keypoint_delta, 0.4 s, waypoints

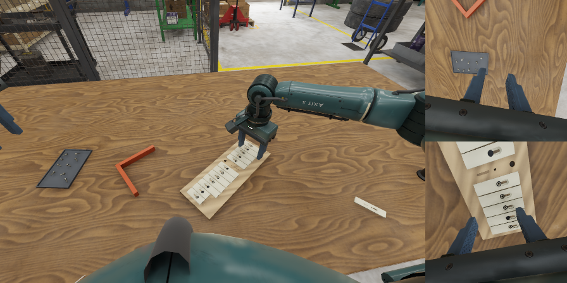R 120 441 393, 1 100 1, -69 0 72, 64. L -396 246 251, 1 100 0, -19 0 -98, 34. Base. Camera 490, 0 72 69, 100 0 0

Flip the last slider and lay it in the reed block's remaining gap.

R604477444455501506540501488 L500499500 B500500500
